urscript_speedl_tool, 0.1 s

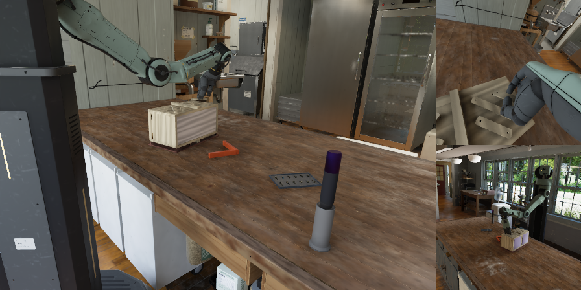R -85 248 1403, -30 95 -12, -11 9 99, 2, tips 23 39 129, 25 69 131, 8 53 79, -13 50 70. Base. Camera 425, 1 32 95, 100 -2 0

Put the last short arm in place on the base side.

speedl(in_tool([0.020, 0.002, 0.028, 0.00, 0.00, 0.00]), a=5)
rq_move(255)
set_thumb([0.000, 0.000, 0.000])
set_index([0.000, 0.000, 0.000])
set_middle([0.000, -0.003, 0.012])
set_ring([0.000, 0.000, 0.000])
set_base([0.000, 0.000, 0.00])
